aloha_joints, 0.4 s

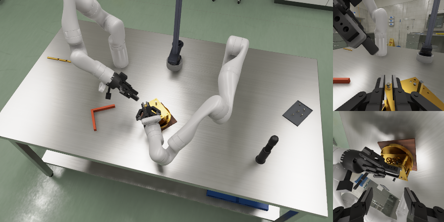R joints -25 32 -30 125 -59 42 -3, 404 -108 179, 2 77 -63, -79 -37 -48, 60. L joints 6 89 -48 48 -17 99 121, 411 -53 109, -86 -50 -14, -50 87 0, 13. Camera 1139 258 1235, -54 -15 -83, -25 97 -1
[0.096, 1.548, -0.833, 0.835, -0.304, 1.736, 2.114, 0.15, -0.437, 0.564, -0.522, 2.175, -1.036, 0.737, -0.051, 0.71]

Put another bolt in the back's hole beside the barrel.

[0.064, 1.471, -0.835, 0.916, -0.316, 1.714, 2.066, 0.28, -0.437, 0.564, -0.522, 2.175, -1.036, 0.736, -0.051, 0.71]
